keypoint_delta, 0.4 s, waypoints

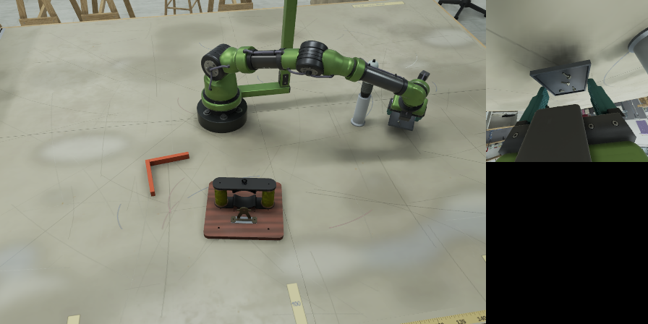R 525 842 1037, 23 79 57, -92 0 38, 78. Camera 1652, 0 72 70, 100 0 0

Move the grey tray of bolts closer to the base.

R415492385446499547451499478
